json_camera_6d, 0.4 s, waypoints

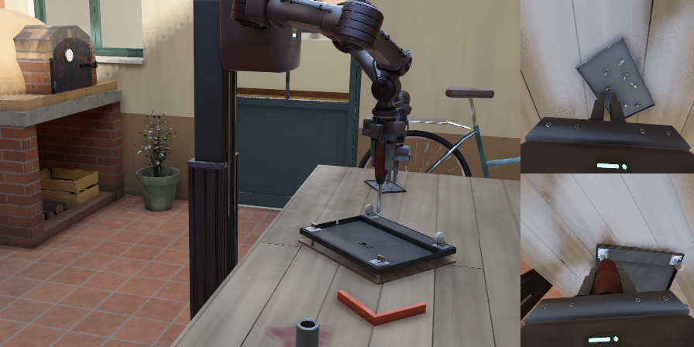R 335 -28 1700, -1 97 26, 67 20 -71, 35. L 466 20 2181, 0 96 27, -92 -10 37, 9. Base. Camera 1367, 1 -97 -26
{"right": {"position": [0.335, -0.028, 1.700], "rotation": [0.741, -0.166, 0.651, 0.672, 0.200, -0.713], "gripper": 0.035}, "left": {"position": [0.466, 0.020, 2.181], "rotation": [-0.385, 0.250, -0.888, -0.923, -0.102, 0.371], "gripper": 0.009}, "base": [0.000, 0.000, 0.000]}

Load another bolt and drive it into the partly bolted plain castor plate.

{"right": {"position": [0.335, -0.025, 1.701], "rotation": [0.741, -0.166, 0.651, 0.672, 0.200, -0.713], "gripper": 0.000}, "left": {"position": [0.465, 0.024, 2.182], "rotation": [-0.384, 0.249, -0.889, -0.923, -0.101, 0.371], "gripper": 0.010}, "base": [0.000, 0.000, 0.000]}
